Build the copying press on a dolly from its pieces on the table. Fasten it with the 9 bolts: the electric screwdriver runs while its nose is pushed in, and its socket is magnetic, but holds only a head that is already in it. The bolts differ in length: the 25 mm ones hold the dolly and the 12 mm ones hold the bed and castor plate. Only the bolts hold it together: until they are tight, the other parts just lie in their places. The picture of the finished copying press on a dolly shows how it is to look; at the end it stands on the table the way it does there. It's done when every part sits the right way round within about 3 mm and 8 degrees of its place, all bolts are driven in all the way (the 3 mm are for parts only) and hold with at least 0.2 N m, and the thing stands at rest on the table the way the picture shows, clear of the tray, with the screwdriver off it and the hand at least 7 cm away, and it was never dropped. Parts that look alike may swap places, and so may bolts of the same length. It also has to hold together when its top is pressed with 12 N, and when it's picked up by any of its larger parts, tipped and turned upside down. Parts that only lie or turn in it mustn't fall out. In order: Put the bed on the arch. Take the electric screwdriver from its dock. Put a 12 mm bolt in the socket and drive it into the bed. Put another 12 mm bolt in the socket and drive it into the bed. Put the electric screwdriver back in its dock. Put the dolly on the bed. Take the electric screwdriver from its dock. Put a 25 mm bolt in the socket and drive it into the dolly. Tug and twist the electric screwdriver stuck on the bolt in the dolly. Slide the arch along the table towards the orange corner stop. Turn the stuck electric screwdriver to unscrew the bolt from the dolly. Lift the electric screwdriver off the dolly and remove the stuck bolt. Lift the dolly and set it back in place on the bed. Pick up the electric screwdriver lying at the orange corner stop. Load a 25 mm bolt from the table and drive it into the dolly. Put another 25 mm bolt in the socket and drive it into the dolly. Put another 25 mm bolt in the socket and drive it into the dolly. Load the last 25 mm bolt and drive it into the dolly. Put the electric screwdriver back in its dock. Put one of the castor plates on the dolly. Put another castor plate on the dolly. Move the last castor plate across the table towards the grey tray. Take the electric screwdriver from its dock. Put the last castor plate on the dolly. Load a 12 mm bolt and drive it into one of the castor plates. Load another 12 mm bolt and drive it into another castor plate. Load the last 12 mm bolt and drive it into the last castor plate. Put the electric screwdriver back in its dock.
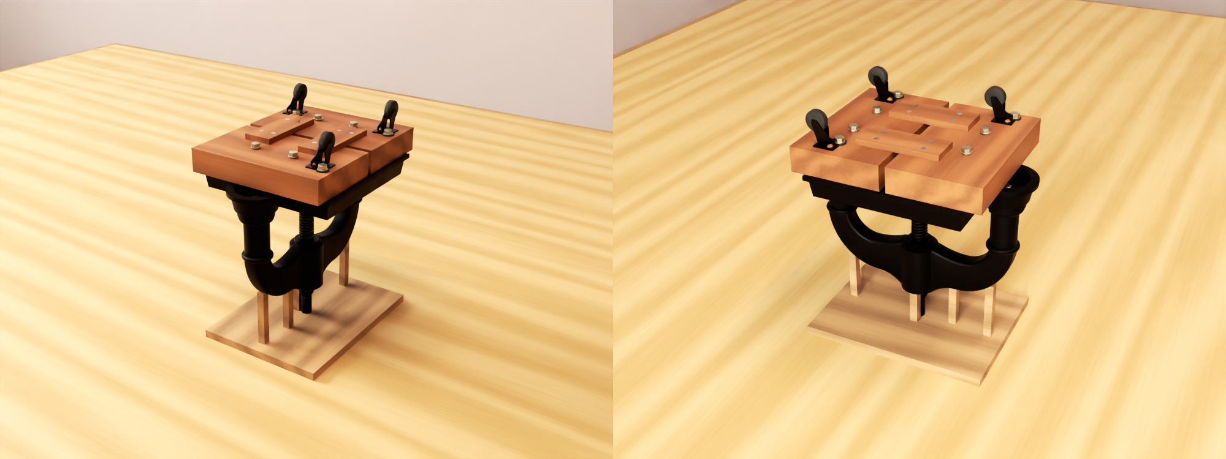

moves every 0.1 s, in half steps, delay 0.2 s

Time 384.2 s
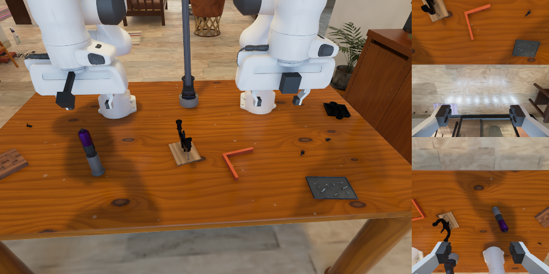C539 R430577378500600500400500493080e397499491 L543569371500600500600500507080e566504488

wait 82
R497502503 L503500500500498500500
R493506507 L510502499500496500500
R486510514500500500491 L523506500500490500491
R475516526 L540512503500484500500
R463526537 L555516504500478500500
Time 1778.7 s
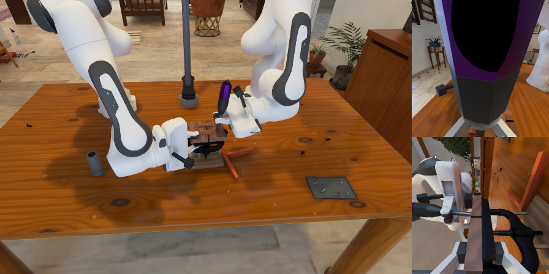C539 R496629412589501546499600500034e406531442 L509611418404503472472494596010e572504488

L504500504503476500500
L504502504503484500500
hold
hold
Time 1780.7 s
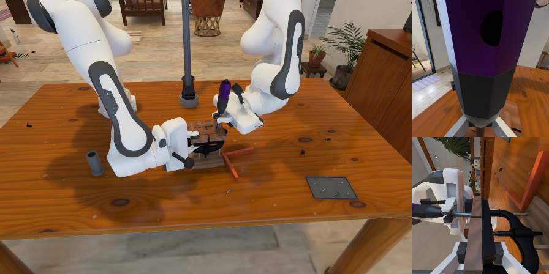C539 R496629412589500546500600500034e406532442 L510611418412503453453493588011e569502493

hold
hold
hold
L503500503
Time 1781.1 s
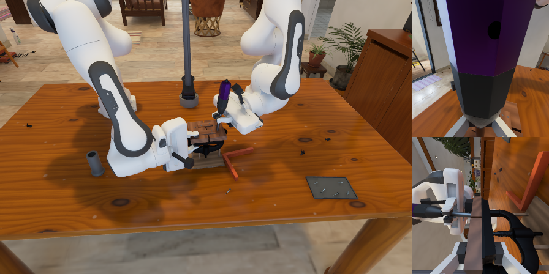C539 R496629412589500546500600500034e406532442 L510611418411503454454493588011e569502493

hold
hold
hold
hold
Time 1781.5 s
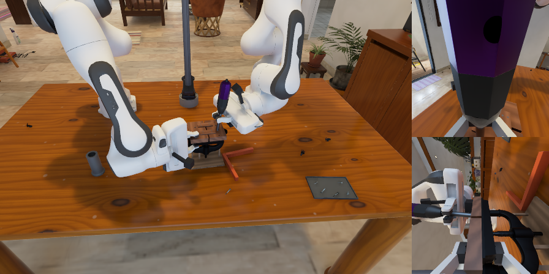C539 R496629412589500546500600500034e406532442 L510611418411503454454493588011e569502493

hold
hold
hold
hold
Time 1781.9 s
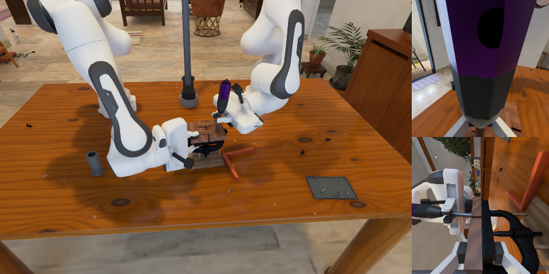C539 R496629412589500546500600500034e406532442 L510611418412503454453493588011e569502493

hold
hold
hold
hold
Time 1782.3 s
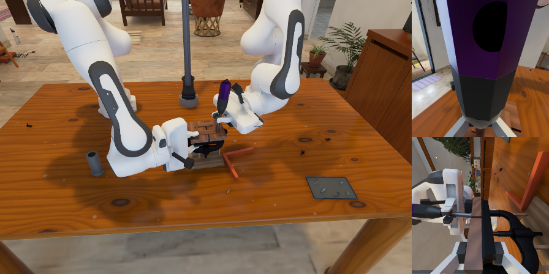C539 R496629412589500546500600500034e406532442 L509611418411503454454493588011e569502493

hold
hold
hold
hold
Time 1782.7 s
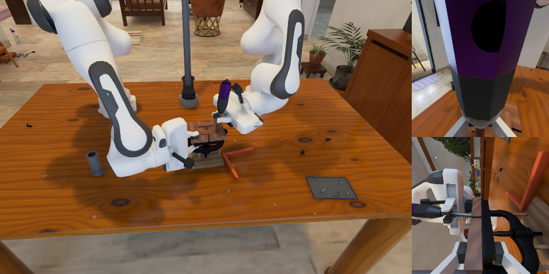C539 R496629412589500546500600500034e406532442 L510611418411503454454493588011e569502493

hold
L503502503503498497519
hold
L503502503503502500500
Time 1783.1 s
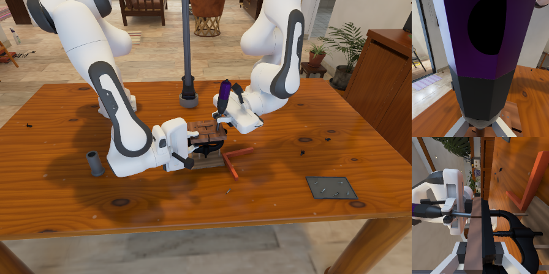C539 R496629412589500546500600500034e406532442 L510611418412504453453493588011e569502493

hold
hold
L499500501499508501500
L499500501499520501500
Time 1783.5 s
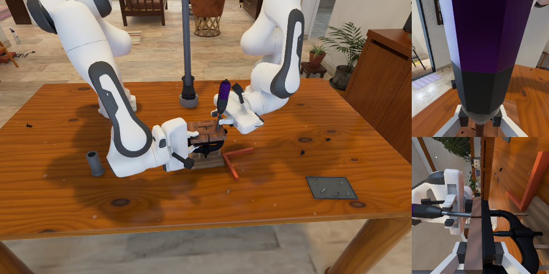C539 R495629412589500546500600500033e406532442 L510611418412505453453492588030e568502494

L499498501497534503500
L501498501496546504500
L503500503496552507500
L504500504496554507500
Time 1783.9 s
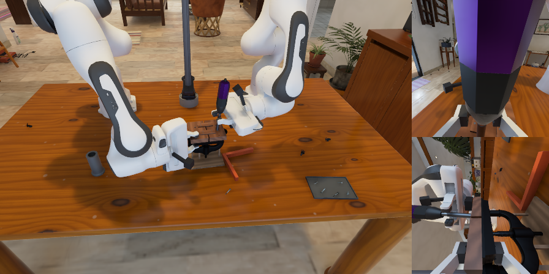C539 R495629412589500546500600500033e406532442 L509611418405502470470493595030e571503489

L503500506494554506500
L503500506493554504500
L503500506494554506500
L504500504494554506500
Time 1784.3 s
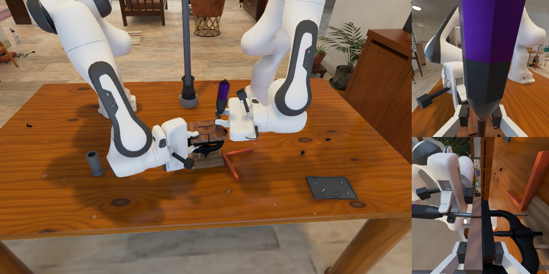C539 R495629412589500546500600500033e406532442 L510611420400498509509496599030e577509477

L504500504493554504500
L501500504493554504500
L501500504494554503500
L504500504493554504500
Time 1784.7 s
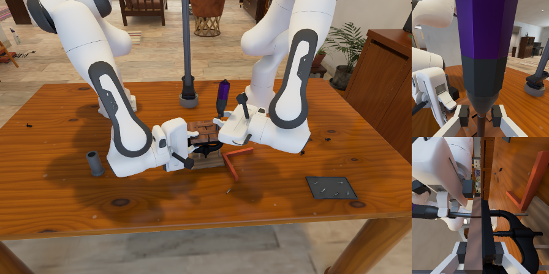C539 R496629412589500546500600500033e406532442 L511611421412496548548502588030e580518466

L504500504493554504500
L504502504493554504500
L501502501494546503500
L500500500497534503500
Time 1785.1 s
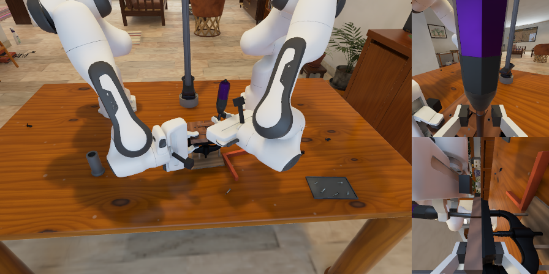C539 R496629412589500546500600500033e406532442 L512611421438498578578507562030e578527457

L499500501497520503500
L499500501499508501470
hold
hold
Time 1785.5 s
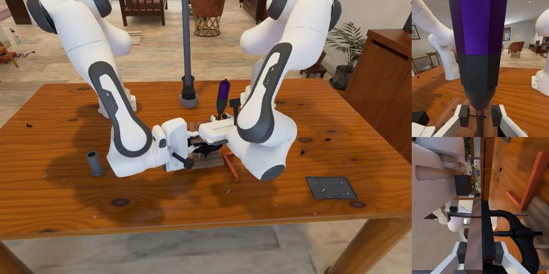C539 R496629412589500546500600501033e406532442 L513611422456500590589510544030e575534452

hold
hold
hold
hold
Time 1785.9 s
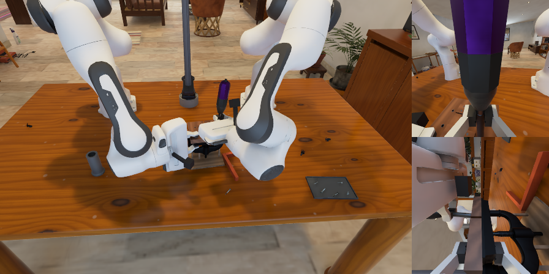C539 R495629412589500546500600500034e406532442 L513611422456499590590509544010e574534451

L500498497499496501500
L500498497500486500500
L500498497500478500500
L500498497499470499500
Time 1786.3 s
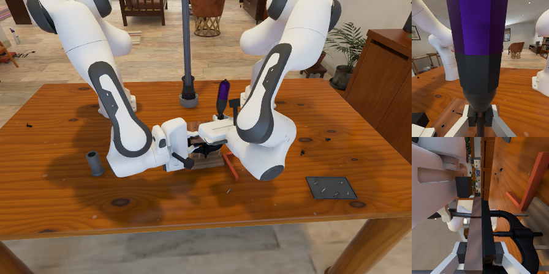C539 R496629412589500546500600500033e406532442 L512611422452498588587509548010e575533452

L500498497497462500500
L500498497497462500500
L500498497499466499500
L500498497499466499500
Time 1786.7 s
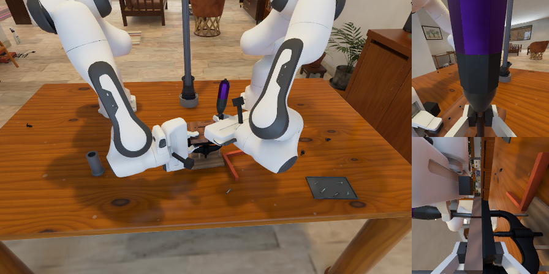C539 R496629412589500546500600500033e406532442 L512611422435498576575510565010e578528456

L500498494499462499500
L499498496499460499500
L500498494499462499500
L501498496500462500500
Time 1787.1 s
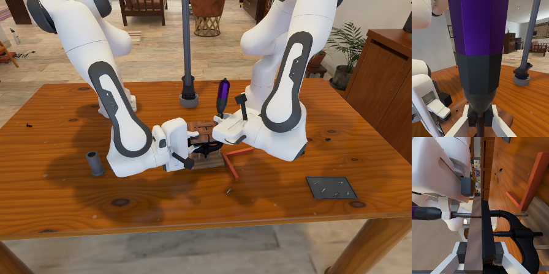C539 R496629412589500546500600500034e406532442 L511611422418499557557509582011e579521462

L501498496500462500500
L500500497499462499500
L500500497499464499500
L500500497499464499500
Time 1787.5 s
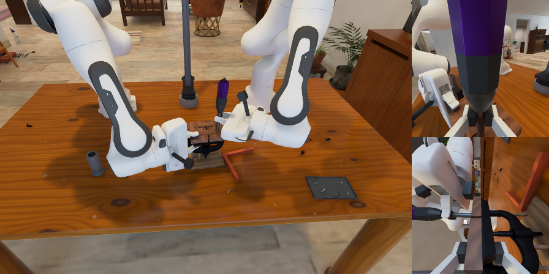C539 R495629412589500546500600500033e406532442 L511611421404498529529509595010e579514471

L500500497500462500500
L503500497500464497500
L503500497500464497500
L501500499500466497500
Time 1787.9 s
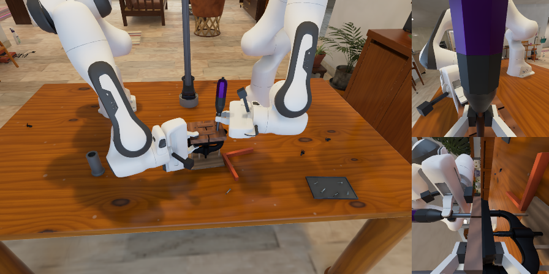C539 R495629412589500546500600500034e406532442 L511611420400497506506509599010e578510476

L503500500500466497500
L504500499501464499500
L504500499503464497500
L503500497501466496500
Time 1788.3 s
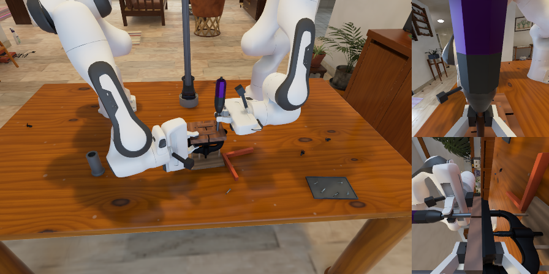C539 R495629412589500546500600500033e406532442 L510611420402497479479510597010e575506483

L503500500500472497500
L503500500501476499500
L503500500501484499500
hold
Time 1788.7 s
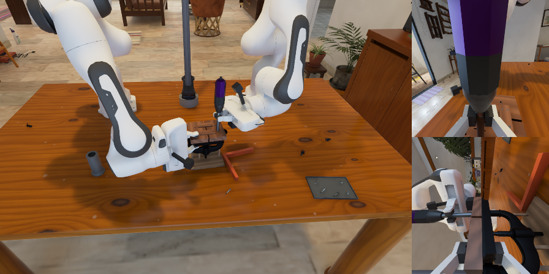C539 R495629412589500546500600500034e406532442 L510611419411498455455509589010e570503490

hold
hold
hold
hold
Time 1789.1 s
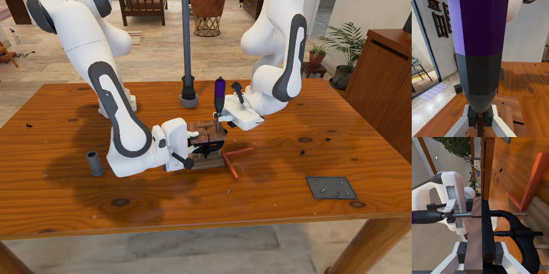C539 R496629412589500546500600500033e406532442 L511611419412499453453509588010e570503491

hold
hold
hold
hold
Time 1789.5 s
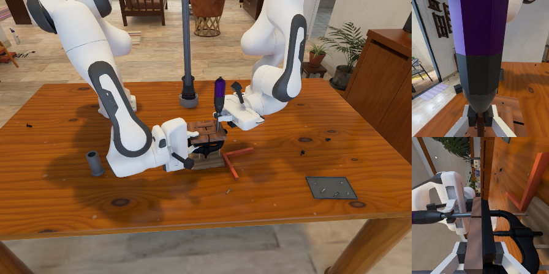C539 R495629412589500546500600500033e406532442 L511611419412499453453509588010e570503491

hold
hold
hold
hold
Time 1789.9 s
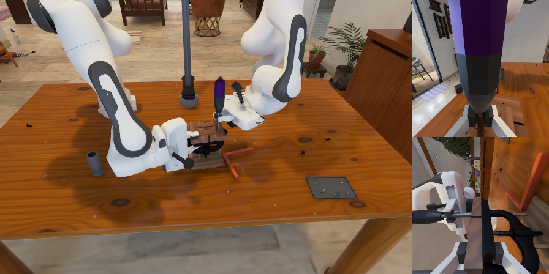C539 R495629412589500546500600500034e406532442 L511611419412498453453509588010e570503491

hold
hold
hold
hold
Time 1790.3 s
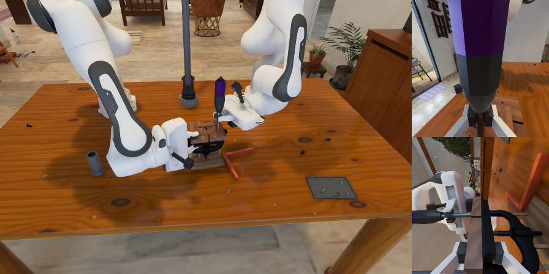C539 R495629412589501546499600500033e406532442 L511611419412499453453509588010e570503491

hold
hold
hold
hold
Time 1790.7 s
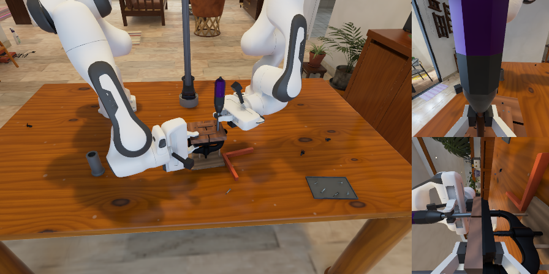C539 R495629412589500546500600500034e406532442 L511611419411499454454509588010e570503491

hold
hold
hold
hold
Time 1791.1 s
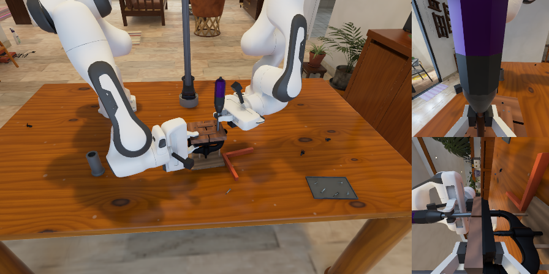C539 R495629412589500546500600500033e406532442 L511611419412499453453509588010e570503491

hold
hold
hold
hold
